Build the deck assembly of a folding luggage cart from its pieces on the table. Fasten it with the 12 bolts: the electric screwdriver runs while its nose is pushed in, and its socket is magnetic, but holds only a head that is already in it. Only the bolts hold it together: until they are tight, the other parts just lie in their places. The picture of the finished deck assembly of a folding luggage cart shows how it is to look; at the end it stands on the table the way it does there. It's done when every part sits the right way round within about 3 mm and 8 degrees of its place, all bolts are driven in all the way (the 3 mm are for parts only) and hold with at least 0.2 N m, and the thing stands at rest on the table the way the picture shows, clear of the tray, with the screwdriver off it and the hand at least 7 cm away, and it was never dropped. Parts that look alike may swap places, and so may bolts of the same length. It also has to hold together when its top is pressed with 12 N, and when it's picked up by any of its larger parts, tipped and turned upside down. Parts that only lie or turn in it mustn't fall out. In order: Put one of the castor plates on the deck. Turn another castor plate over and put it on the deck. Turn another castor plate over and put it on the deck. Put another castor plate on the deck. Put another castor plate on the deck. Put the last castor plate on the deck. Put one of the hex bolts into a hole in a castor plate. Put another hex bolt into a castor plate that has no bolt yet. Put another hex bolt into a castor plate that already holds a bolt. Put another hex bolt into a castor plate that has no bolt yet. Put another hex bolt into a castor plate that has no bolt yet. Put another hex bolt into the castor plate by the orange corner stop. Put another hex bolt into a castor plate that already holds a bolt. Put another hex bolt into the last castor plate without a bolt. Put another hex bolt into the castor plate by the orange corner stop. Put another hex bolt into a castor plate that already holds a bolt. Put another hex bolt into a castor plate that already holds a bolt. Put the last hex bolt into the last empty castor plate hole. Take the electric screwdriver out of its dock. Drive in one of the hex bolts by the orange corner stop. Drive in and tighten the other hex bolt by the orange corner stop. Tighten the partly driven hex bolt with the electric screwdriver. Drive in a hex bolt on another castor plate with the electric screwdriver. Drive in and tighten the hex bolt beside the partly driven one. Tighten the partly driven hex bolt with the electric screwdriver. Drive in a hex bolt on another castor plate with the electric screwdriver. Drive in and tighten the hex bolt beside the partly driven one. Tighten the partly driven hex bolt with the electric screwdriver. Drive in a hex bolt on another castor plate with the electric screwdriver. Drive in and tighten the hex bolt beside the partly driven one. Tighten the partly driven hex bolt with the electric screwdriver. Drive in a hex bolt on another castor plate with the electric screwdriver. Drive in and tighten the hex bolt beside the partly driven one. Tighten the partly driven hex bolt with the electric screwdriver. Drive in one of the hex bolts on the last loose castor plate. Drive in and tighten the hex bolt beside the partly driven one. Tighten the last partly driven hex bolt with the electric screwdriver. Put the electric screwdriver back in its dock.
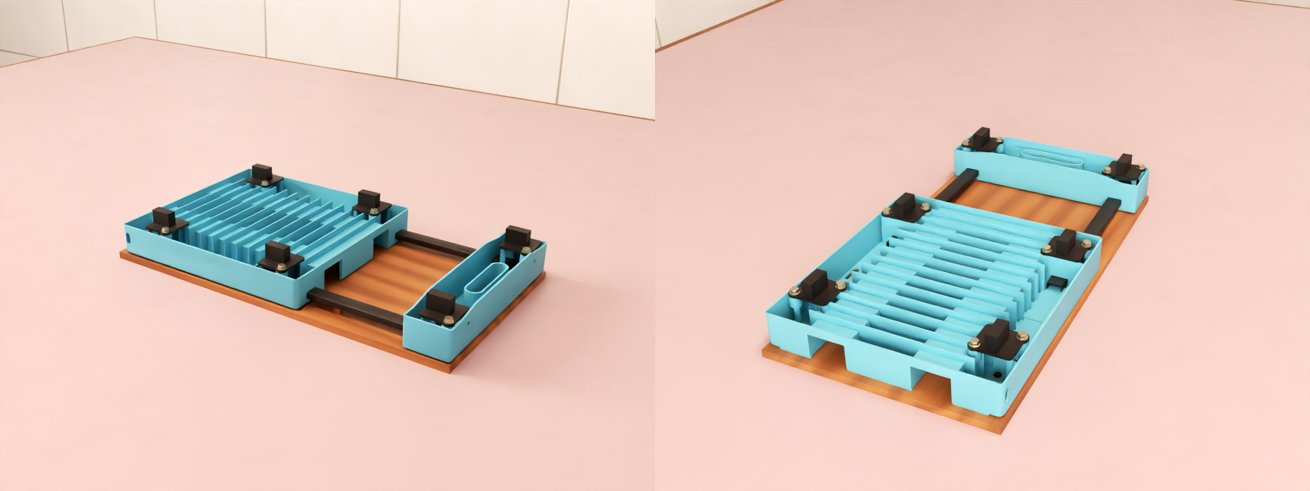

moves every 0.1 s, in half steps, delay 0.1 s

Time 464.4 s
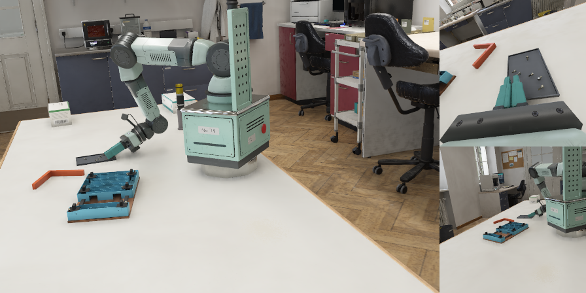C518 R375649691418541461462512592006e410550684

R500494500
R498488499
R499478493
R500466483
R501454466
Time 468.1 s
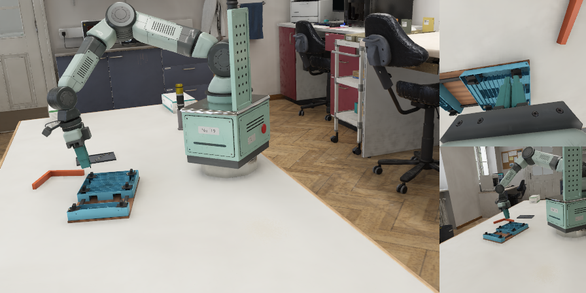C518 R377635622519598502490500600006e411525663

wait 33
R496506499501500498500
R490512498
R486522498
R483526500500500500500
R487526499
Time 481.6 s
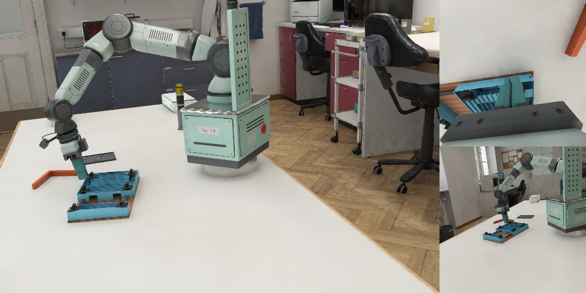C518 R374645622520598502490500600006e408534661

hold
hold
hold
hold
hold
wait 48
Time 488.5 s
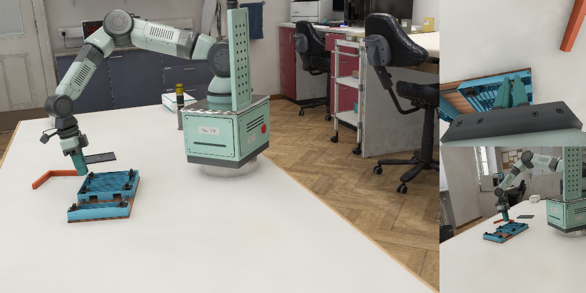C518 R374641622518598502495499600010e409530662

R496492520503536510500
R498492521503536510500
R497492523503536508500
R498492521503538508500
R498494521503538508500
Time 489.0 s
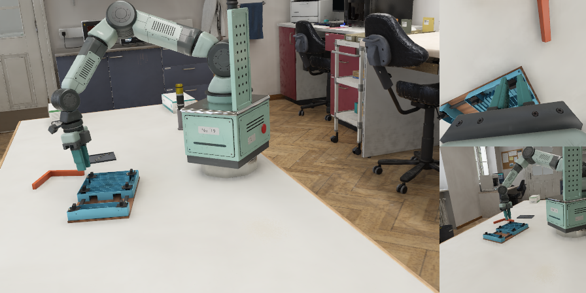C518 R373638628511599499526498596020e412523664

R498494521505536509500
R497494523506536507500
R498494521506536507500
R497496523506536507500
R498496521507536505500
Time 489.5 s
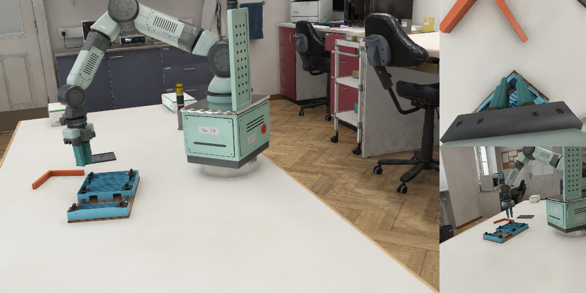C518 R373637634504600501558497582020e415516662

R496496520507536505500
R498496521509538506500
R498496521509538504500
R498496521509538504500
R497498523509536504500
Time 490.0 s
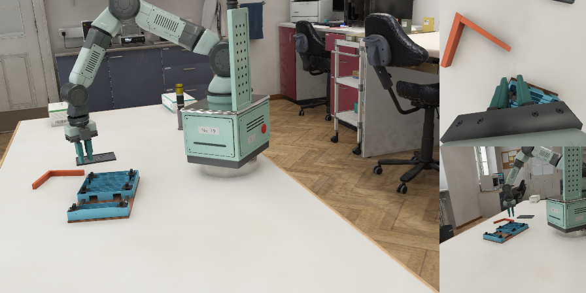C518 R372636639501600507582495557020e417513657

R498498521509536504500
R497498523508536501500
R498498521508536501500
R497500523509538499500
R498500521511536500500
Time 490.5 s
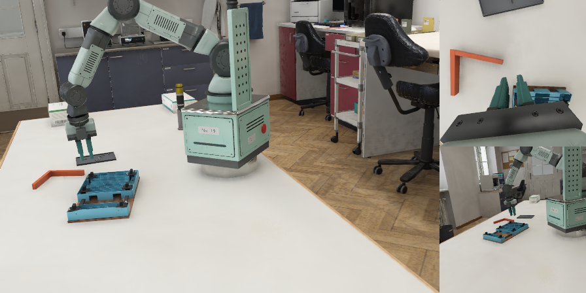C518 R372635645502599515596494526020e417512652

R498500521509536499500
R498500521509536499500
R498500521509536499500
R498500521510538497500
R499500523510538497500
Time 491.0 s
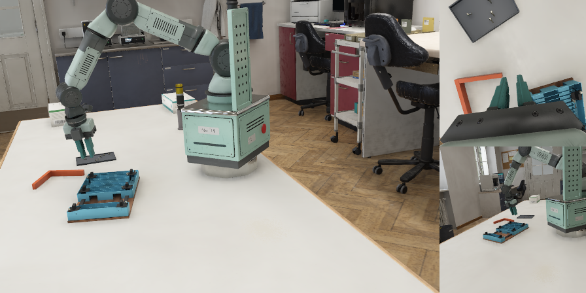C518 R371635650509597521599493492020e416515649

R498500521508536497500
R498500521508536497500
R497500523509536495500
R498500521509536495500
R498500521507536494500
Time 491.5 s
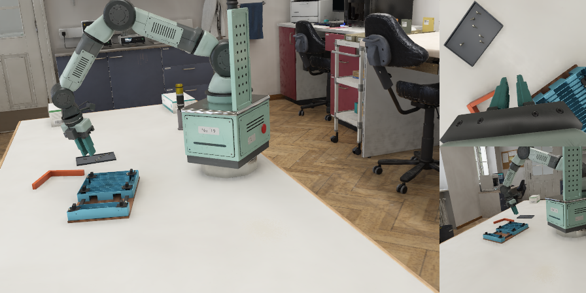C518 R371635656520595524591492459020e414519649

R496500520507536494500
R497502523507538494500
R498500521507536494500
R500500522505536493500
R498500521505538493500
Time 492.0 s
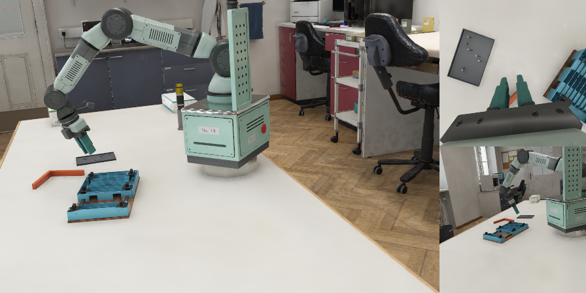C518 R370635662533592521571491430020e411526651

R500502522506536491500
R500502522504536491500
R498502521503536493500
R497502523503536493500
R498502521502536490500
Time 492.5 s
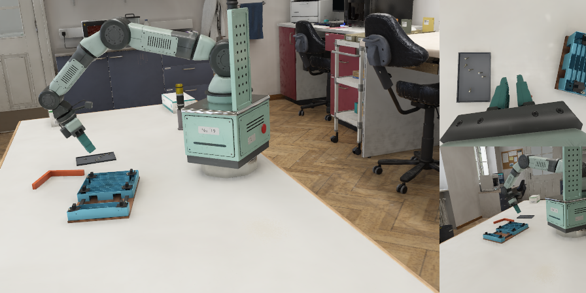C518 R370635667545589511542490410020e408534657

R500504522502536490500
R498504521501538492500
R498502521501538492500
R500502522499538491500
R503504520499536491500
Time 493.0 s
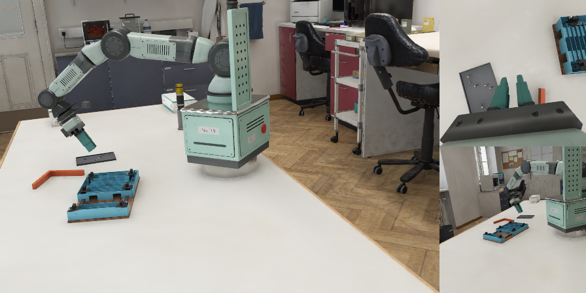C518 R369636673553584496509489401020e406543665

R507506520499536491500
R508506518499536491500
R507504520497538492500
R505506519497538492500
R503508519497538492500
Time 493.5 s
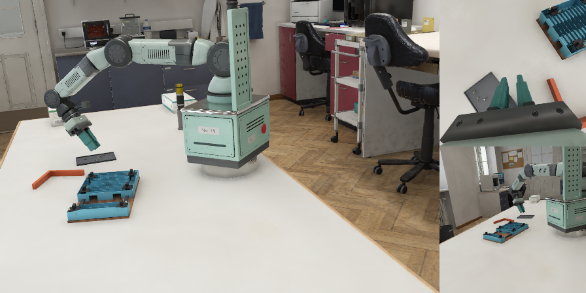C518 R371637678555580476475489404020e407550675

R503508519495536491500
R503508520495536491500
R498508521494536493500
R496510520494536493500
R494512521494538493500
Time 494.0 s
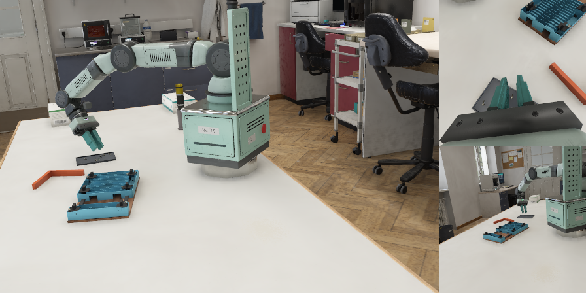C518 R371639683549575455443488418020e409556685

R492512520494538493500
R491512522493536495500
R492512520493532495500
R493514519495526496500
R495518513496518499500
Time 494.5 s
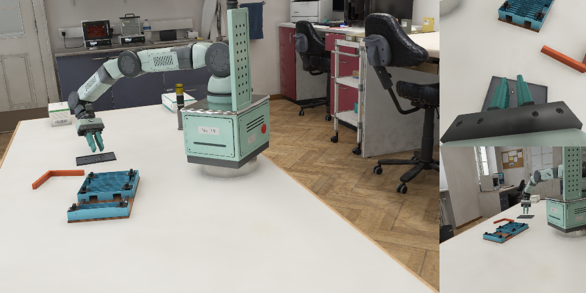C518 R369642689535569437419488442020e413563695

R495518507
R499516504500504500500
R500510500
R500506500
hold
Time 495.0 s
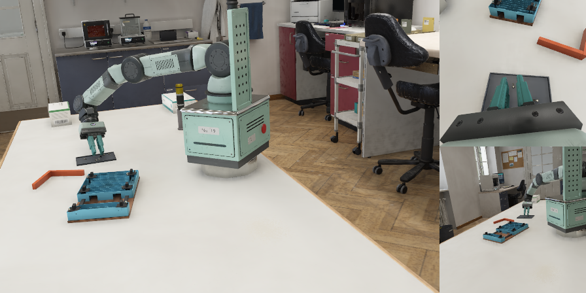C518 R369646691530568433414488450020e415568697

hold
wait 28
R500500500500500500491
R501502498
R504504495
R504506495500502500500
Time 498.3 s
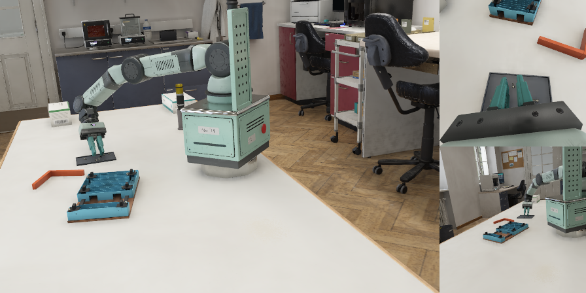C518 R369647691530568433414488450016e415568697

R501508496
R501510498
R500510500
R500506500
R500504500
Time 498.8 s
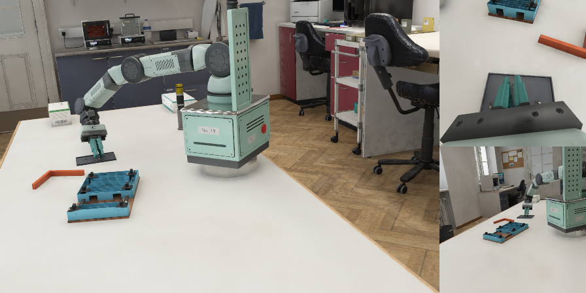C518 R369649690530568433414488450011e415569697

R500504500
R500504500
hold
R500502500500500500489
hold
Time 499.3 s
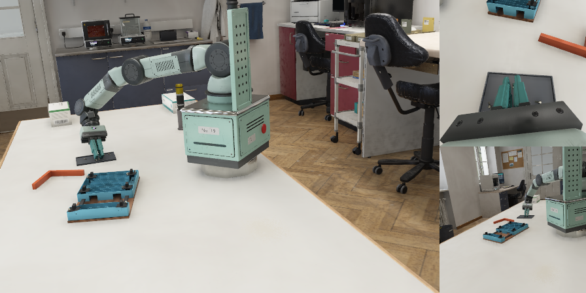C518 R369650690530568433414488450011e415570697

hold
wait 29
R500500500
R500498500
R500494500e503490508
R501488498
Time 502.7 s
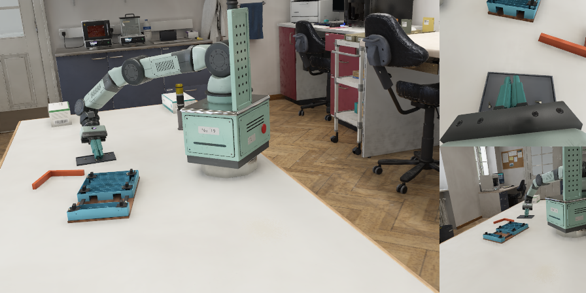C518 R369650690530568433414488450006e415570697

R503478493502498501500
R505468483505494504500
R509458467509488506500
R515452448514482508500
R520450435517478511500
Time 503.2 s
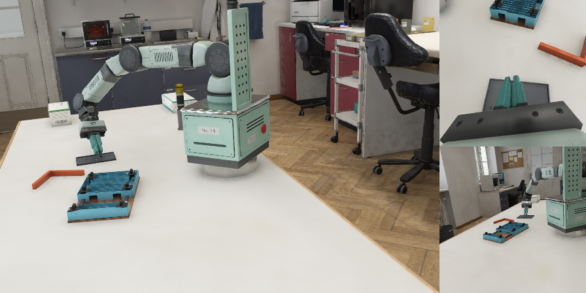C518 R370643686531571436416488446006e414556696

R525452428518476514500
R529460423518474514500
R532468420517474516500
R532476420518474518500
R533482418518474518500
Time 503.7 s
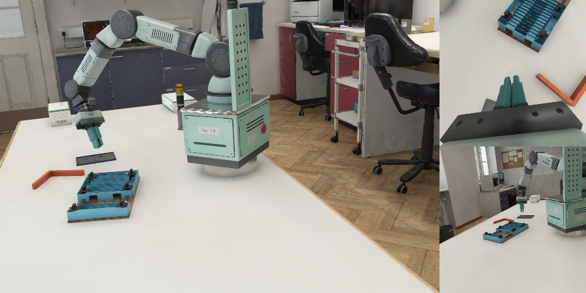C518 R377632667533584456432489428006e414525680

R536488417518474518500
R537492420516474519500
R539496421515472521500
R540498423515474521500
R542498424514474523500
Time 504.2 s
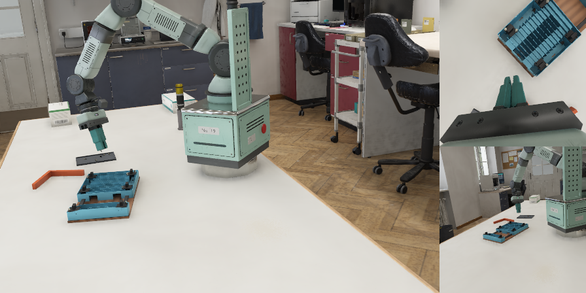C518 R386629645524594477454491412006e420508660

R542500424513474522500
R544502423512474524500
R544504427510476523500
R546506428509476525500
R549508427509474525500
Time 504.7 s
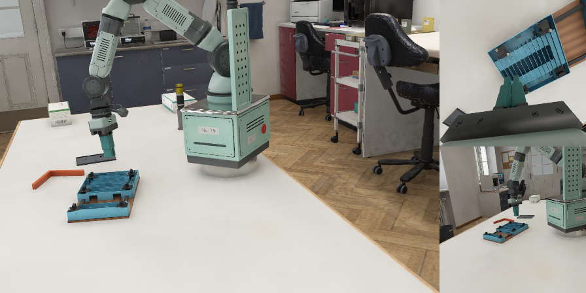C518 R397630625507600493477494403006e429498640

R548510429507474526500
R549514431507474526500
R549516433505476526500
R544516440504480523500
R536514454501484518500
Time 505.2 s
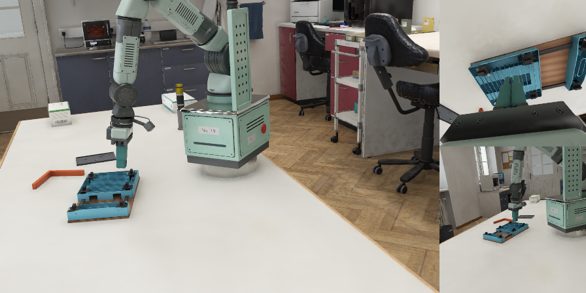C518 R410633606484599498501499400006e442497615

R522510472502490512500
R512506486500494506500
hold
R500500500
hold
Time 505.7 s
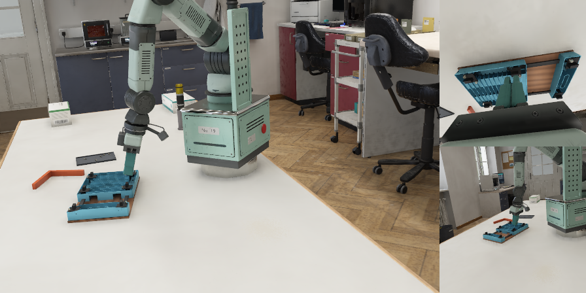C518 R416635599474597497510500401006e450499604

hold
hold
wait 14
R502502501501500503500
R504504500500500506500
R508510501499500513500
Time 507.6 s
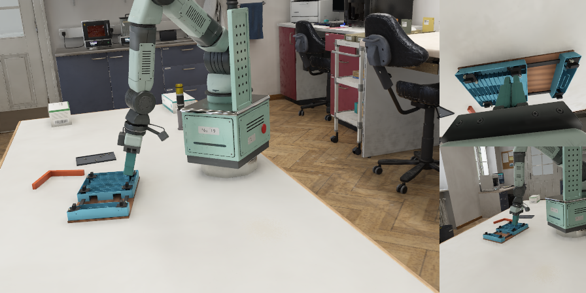C518 R416635599473596497510500401006e450499603

R513518501498500521500
R515522500497500524500
R513522501497500523500
R510522502500500517500
R506520502
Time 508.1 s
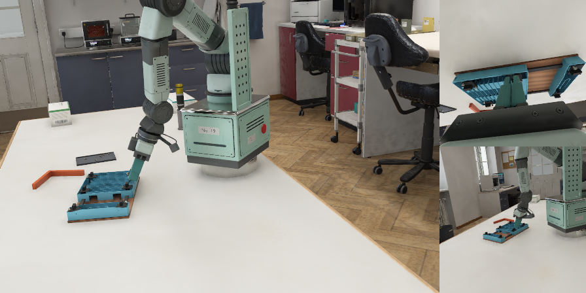C518 R419640599457590496510500401006e456506593

R502514501499500504500
R501510498
R500506500500500500500
R500502500
hold
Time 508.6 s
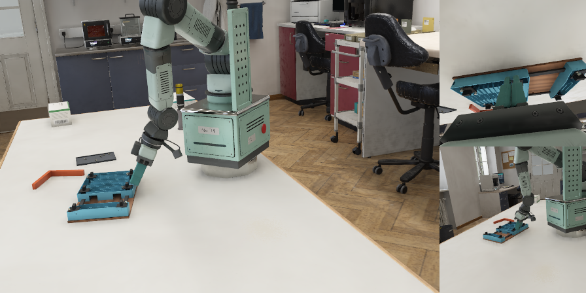C518 R419643599454589495510500401006e456511589

hold
hold
Re475496518
hold
hold
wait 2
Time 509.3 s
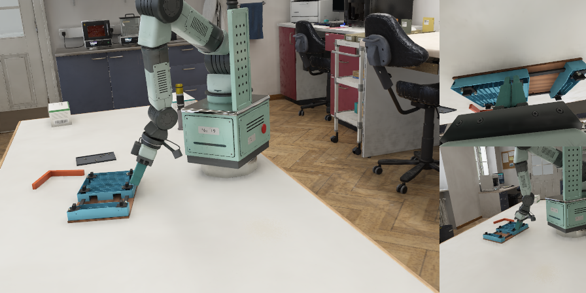C518 R419643599454589495510500401006e453510591

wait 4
R500502500
hold
R500502500
R500502500
R500502500
R500502500
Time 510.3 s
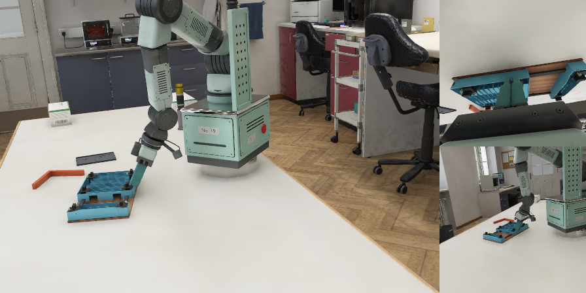C518 R419644599454589495510500401006e453511591

R500504500
hold
R500502500
hold
R500502500
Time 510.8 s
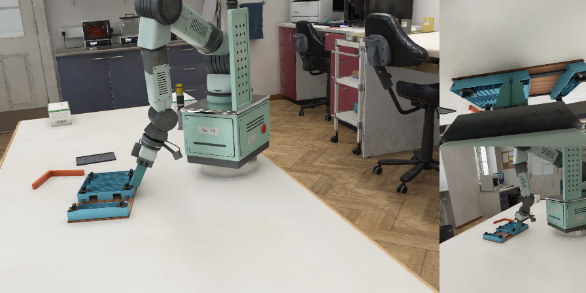C518 R419644600454589495510500401006e452512591

R500502500
R500502500
R500502500
R500504500
hold
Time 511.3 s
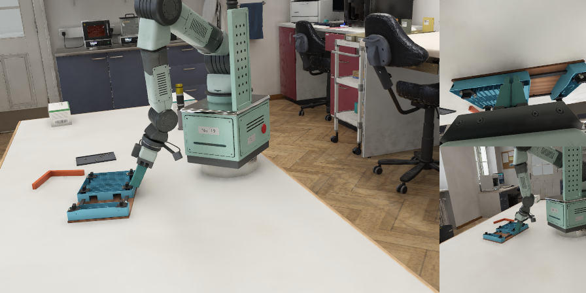C518 R419645600454589495510500401006e452512590

hold
hold
hold
hold
Re468496526
hold
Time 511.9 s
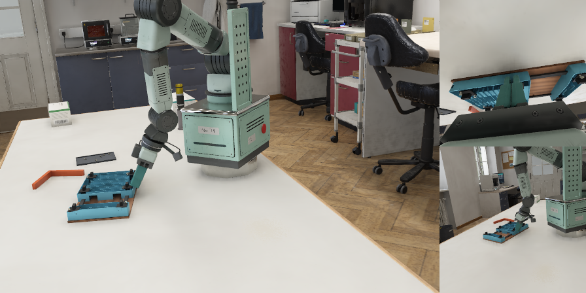C518 R419645600454589495510500401006e452513590

hold
hold
hold
hold
hold
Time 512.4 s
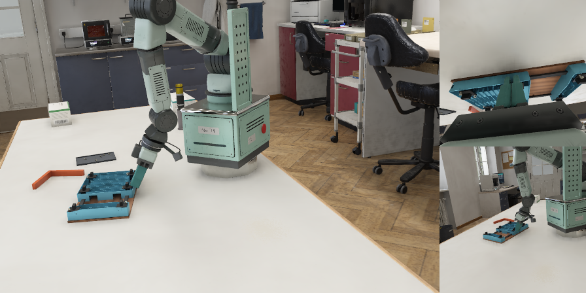C518 R419645600454589495510500401006e448512594

hold
hold
hold
hold
hold
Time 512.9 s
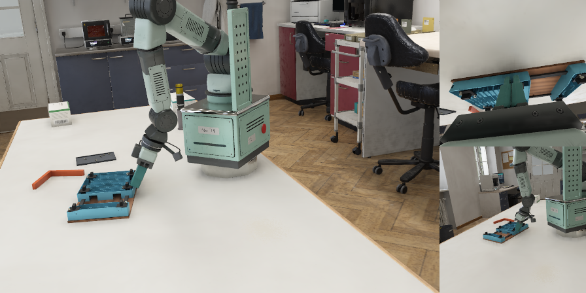C518 R419645600454589495510500401006e448512594

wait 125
R502500501500500500514
R502500501500500500504
hold
R500498500
R500494500
R500488500
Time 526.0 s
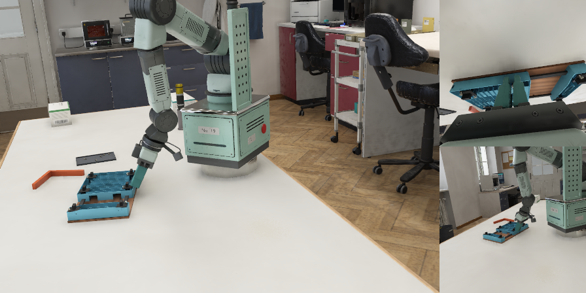C518 R420645600454589495510500401009e448512594

R497482503501502498500
R492472510500504496500
R482462517501508492510
R471452529502514484500
R459444542500520478500
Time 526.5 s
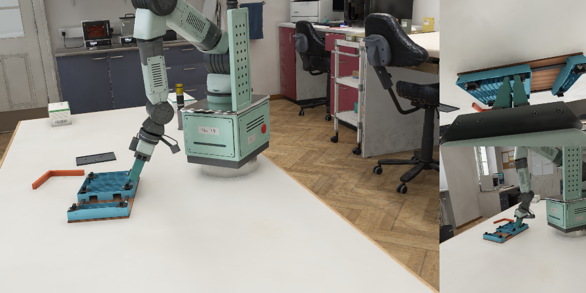C518 R418639602457590497507500400015e449505598

R456446551499522476500
R453450557500524474500
R452458560499526471500
R451466562496526473500
R453476563496526473500
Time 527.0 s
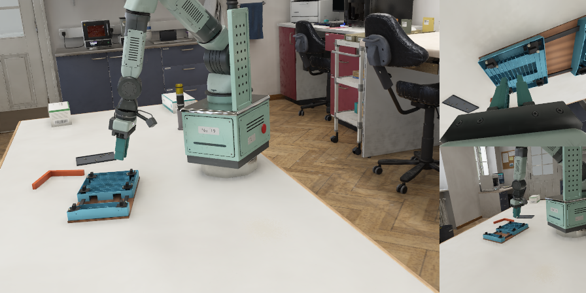C518 R406626615478598503487500401019e448492616

R453482563493524474500
R452490565493524474500
R455494564492526473500
R457498564491526475500
R454498570488526476500
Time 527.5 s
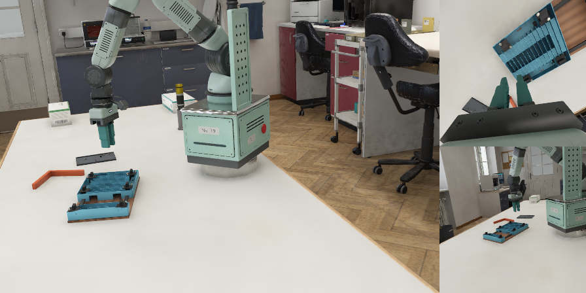C518 R394621632503600499464500407019e437494630

R456500566488524476500
R454502570486526475500
R458508572486524477500
R460512572485524479500
R461516569485524479500
